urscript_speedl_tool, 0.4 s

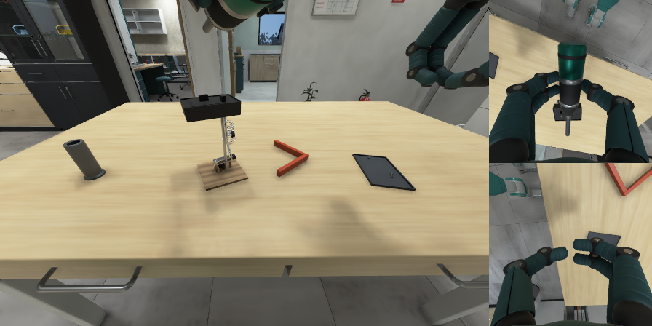R 258 42 232, 1 100 -1, 2 1 100, 6, tips 0 -12 129, 12 11 131, -12 11 131. L -6 -36 152, -1 100 2, -95 0 -31, 28, tips 0 23 145, 12 -22 146, -12 -22 146. Base. Head 0 35. Camera 286, 0 57 82, 100 0 0

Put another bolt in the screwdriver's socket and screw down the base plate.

speedl(in_tool([0.000, 0.000, 0.000, 0.00, 0.00, 0.00]), a=5) # right
rq_move(242) # right
set_thumb([0.000, 0.000, 0.000]) # right
set_index([0.000, 0.000, 0.000]) # right
set_middle([0.000, 0.000, 0.000]) # right
speedl(in_tool([0.000, 0.000, 0.000, 0.00, 0.00, 0.00]), a=5) # left
rq_move(229) # left
set_thumb([0.000, 0.000, 0.000]) # left
set_index([0.000, 0.000, 0.000]) # left
set_middle([0.000, 0.000, 0.000]) # left
set_base([0.040, 0.108, 0.000])
set_head([0.00, 0.00])
